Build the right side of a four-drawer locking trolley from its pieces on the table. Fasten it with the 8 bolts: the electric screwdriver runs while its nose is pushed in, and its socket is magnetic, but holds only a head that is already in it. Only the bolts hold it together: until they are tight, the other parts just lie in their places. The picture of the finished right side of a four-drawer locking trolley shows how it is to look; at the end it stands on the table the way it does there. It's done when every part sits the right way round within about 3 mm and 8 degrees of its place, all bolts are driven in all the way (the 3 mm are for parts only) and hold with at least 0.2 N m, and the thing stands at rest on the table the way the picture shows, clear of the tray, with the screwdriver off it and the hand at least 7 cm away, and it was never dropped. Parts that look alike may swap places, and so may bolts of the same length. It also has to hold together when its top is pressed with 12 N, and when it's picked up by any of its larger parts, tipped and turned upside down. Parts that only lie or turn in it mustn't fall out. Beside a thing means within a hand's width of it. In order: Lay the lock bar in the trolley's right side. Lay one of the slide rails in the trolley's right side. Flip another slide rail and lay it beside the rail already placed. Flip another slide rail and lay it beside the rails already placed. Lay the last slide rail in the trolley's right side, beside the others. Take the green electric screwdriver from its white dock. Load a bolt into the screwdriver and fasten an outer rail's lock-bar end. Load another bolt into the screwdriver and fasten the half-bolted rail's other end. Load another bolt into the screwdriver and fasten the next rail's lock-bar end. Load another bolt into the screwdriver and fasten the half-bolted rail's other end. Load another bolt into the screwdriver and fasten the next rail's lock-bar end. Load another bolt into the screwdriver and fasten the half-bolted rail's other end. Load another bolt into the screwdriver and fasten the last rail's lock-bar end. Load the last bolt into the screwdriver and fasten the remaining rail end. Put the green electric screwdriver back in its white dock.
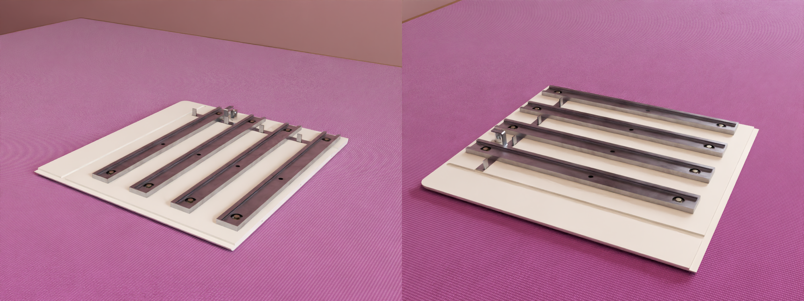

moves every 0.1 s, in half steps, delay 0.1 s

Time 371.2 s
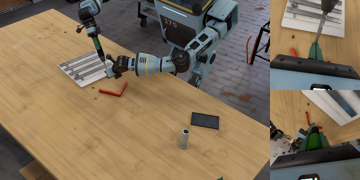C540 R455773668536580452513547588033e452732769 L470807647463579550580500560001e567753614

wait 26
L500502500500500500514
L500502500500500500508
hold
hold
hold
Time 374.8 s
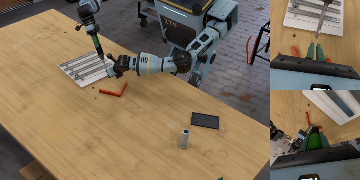C540 R452769670536581453511546588033e452731770 L473803644463579550580500560009e570752610

R469486495512480516500 L555492468491514500500
R459490483514474521500 L575502461489520499500
R451492476516470525500 L589508457487522500500
R445492475517468527500 L596508451487524500500e570488449
R444494473517468527500 L597508450487526500500
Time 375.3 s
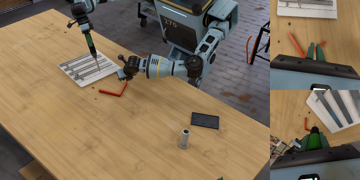C540 R440766666528592473481533593033e449728753 L493803633472584546589506545009e585750597

R445494475517468527500 L595508449485526499500
R445494475517468527500 L594510451486526497500
R448492479517468527500 L593508452485524499500
R450494483517470527500 L594508451485524499500
R458500485516474522500 L595506449485526499500
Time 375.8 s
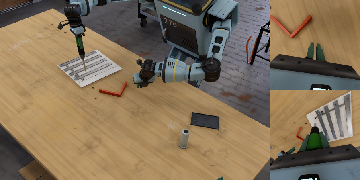C540 R426765660509599494449509586033e451722733 L519805620482590539597510522009e605747588

R468506488511480517500 L594504448485526499500
R478524490 L593506450488524498500
R486538492e504508488 L595506449488524498500
R493542496 L594506451485524499500
R498534499499498502500 L595506449485524499500
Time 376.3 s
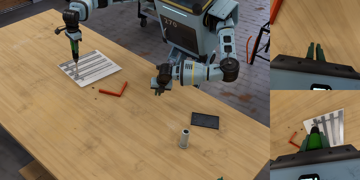C540 R421772657502600500441501581033e452723727 L544807606490595530599511498009e626742584

R500524500 L596506447485526499500e576474497
R500510500500500500500 L594502446485526499500
R502504501 L592502447485524499500
L593504450485524499500
R500498500502500501500 L594508451485524499500
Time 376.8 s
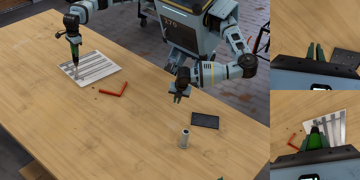C540 R421776657501600500441501581033e452725727 L570808592496598517596508473009e647736585

L593508450485524499500
L594508448485524499500
L591506449487524500500
L581506455488522498500
L569508460488518498500
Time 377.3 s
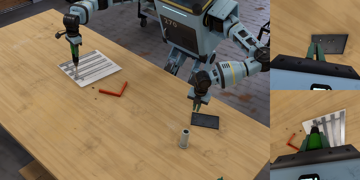C540 R421776657501600500441500581033e452725727 L594810579499600505588503452009e666730592

L551518473491512500500
L533526481496508500500
L515530492
L504528500
L500520500
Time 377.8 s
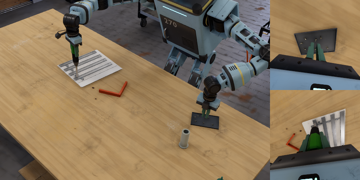C540 R421776657501600500441500581033e452725727 L602816575500600501584501446009e670730594

L500512500
hold
hold
L500500500
hold
hold
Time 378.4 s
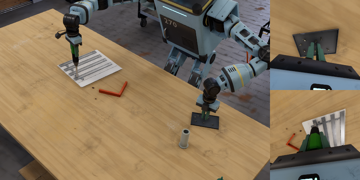C540 R421776657501600500441500581033e452725727 L602818575500600501584501446009e669730594

hold
hold
hold
hold
hold
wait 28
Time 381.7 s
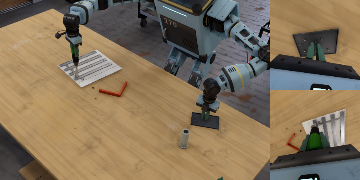C540 R421776657501600500441500581033e452725727 L602818575500600501584501446009e669730594

hold
hold
hold
hold
hold
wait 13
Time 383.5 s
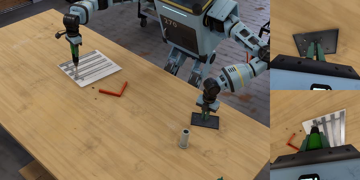C540 R421776657501600500441500581033e452725727 L602818575500600501584501446009e669730594

hold
hold
hold
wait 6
R500500500 L502504501500502500500
R500504500 L504508502
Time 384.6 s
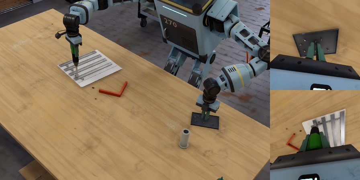C540 R420776657501600500441500581033e452725727 L602818575500600501584501446009e669730594

R497506501 L501508503500502500500
R497504501 L499508502
R500502500 L500508500
L500508500
R500498500 L500506500
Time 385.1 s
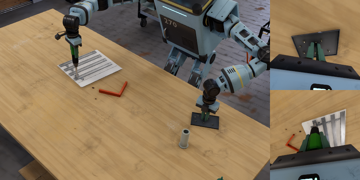C540 R420778657501600500441500581033e453725727 L602820575500600501583501445009e669731594

L502506501
R500500500
hold
R500500500
R500500500
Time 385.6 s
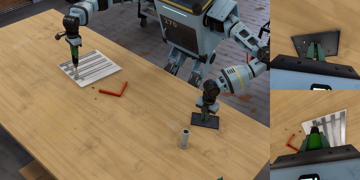C540 R420779657501600500441500581033e453726727 L602821575500600501584501445009e669731594

hold
hold
hold
hold
R500500500
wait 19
L500502500500500500491
hold
hold
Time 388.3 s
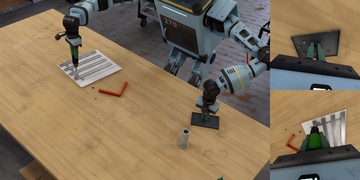C540 R420779657501600500441500581033e453726727 L602821575500600500584500445002e669731594

hold
hold
R501502498 L500496500
R501506498 L500486500
R501510498 L498474499
R503512499 L495466502
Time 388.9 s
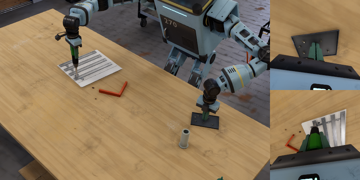C540 R420779657501600501441500581033e453726726 L603818575500600501584501445001e670730594

R502510501 L478460511503494499500
R501510503 L456454522507488499500e480492487
L436456536512484499500
R499510502 L421462542513478500500
R499512502 L412472551514476499500
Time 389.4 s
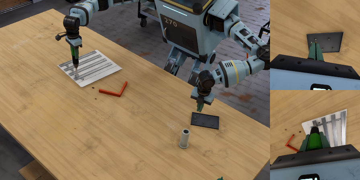C540 R420780657501600500441501581033e453726727 L590807582499600508590504456001e663730590

R497510501 L408476553515476501500
R500510500 L406484557515476501500e426516472
L407492555515476501500
L407498550513476500500
L408504546513476500500
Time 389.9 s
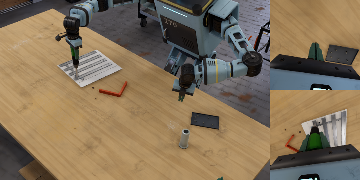C540 R420780657501600500441500581033e452727727 L565803597496598520597508478001e643736584

L407508548515476501500
R500510500 L406506549515476501500
L406502549515476501500e419518502
R499510502 L406502549512478502500
R499510502 L405502551512478502500
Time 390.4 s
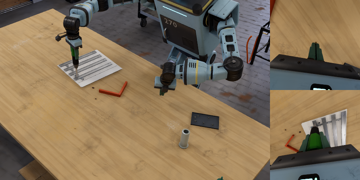C540 R420780657501600500441500581033e453727727 L540804610490594532599510501001e621742583

L405504551513476500500
R500510500 L404504549515476501500
L404506549515476501500
L406506549513476500500
R499510502 L407504550512476502500
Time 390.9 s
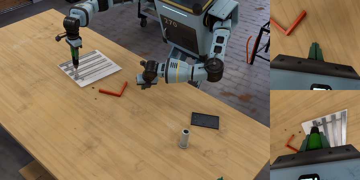C540 R420781657501600500441500581033e453727727 L514806623482589541597508524001e599748590

R499512502 L407504550512476502500
L406504549512476502500
L403502550513476500500
L403502550515476501500
L408504549512478502500
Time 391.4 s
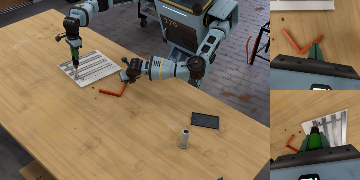C540 R420781657501600500441500581033e453727727 L488806637472583548589504546001e580753602

L415506545511478501500
L428504537511480501500
L445502527508486502500
L462502516504490502500
L475502509502494501500
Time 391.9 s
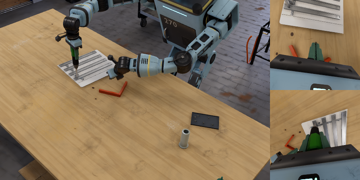C540 R420781657501600500441500581033e453727727 L471807646464579550581500559001e567754614

L486502504
L496500500
hold
hold
hold
hold
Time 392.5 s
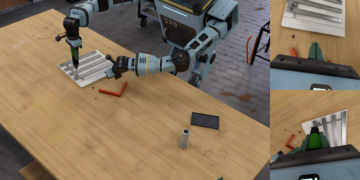C540 R420781657501600500441500581033e453727727 L470807647464579550580500559001e566753615

hold
hold
hold
hold
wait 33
R499508502
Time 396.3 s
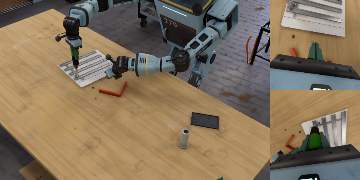C540 R420781657501600500441500581033e453727727 L470807647464579550580500559001e566753615

R500502500
R500498500
R498494499
R497492501
R498490499
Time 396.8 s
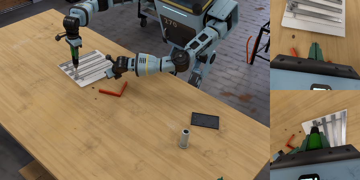C540 R420780657501600500441500581033e453726727 L470807647464579550580500559001e566753615

R500484500
R500478500
R500468500
R503456499
R505448503494496499500
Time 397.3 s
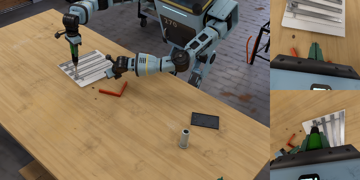C540 R420773657501600500441500581033e453724726 L470807647464579550580500559001e566753615

R515456515487490495500e487484545
R521472525477482492500 Le499496497
R529488531469476490500
R532496533465474488500
R536504535465474488500
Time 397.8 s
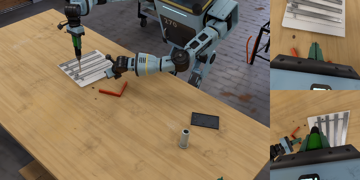C540 R426767663509597479429521567032e449724746 L470807647464579549580500559001e566753615

R537504533465474488500
R536504535465474488500
R536500535465474488500
R535498537465474488500
R537500538464474490500
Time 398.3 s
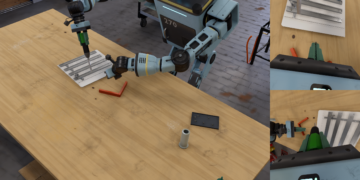C540 R436768672528584454420547537033e452730768 L470807647464579550580500559001e566753615

R537500538464474490500
R535504532469476490500
R529506522473478490500
R523508508480484494500
R520512492490494497500
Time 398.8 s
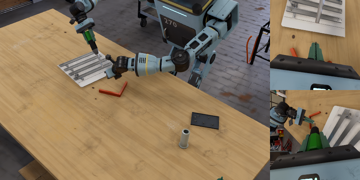C540 R444769679544567441420559507033e456733780 L470807647464579550580500559001e566753615

R516514483
R510510485
R504504493
R503500499
hold
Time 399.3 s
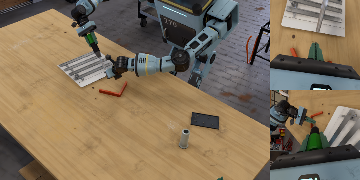C540 R446772676545566440420559506033e456734779 L470807647464579550580500559001e566753615

hold
R500498500
hold
hold
hold
hold
hold
hold
hold
hold
hold
R500498500498500499500
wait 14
R504502497
R507510495
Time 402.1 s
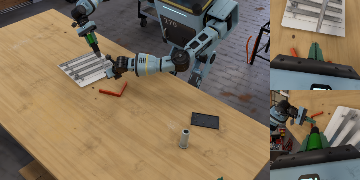C540 R446772676545566440420560506033e456734779 L470807647464579550580500559001e566753615

R512516490e498500495
R513520489
R513518489
R512516490
R508510493
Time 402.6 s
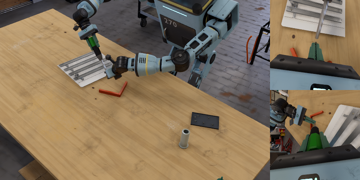C540 R450777673545566440420560506033e455736777 L470807647464579550580500559001e566753615

R505508496 L500498500
R504504497
R503502495
R505500496
hold
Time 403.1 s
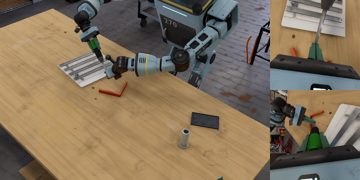C540 R451779672545566440420560506033e455737776 L470808646464579549580500560001e566753615

R504498497 L498496504502500501500
R502496496
R506494494503502499500
R506492492508506498500
R509488487515510497500
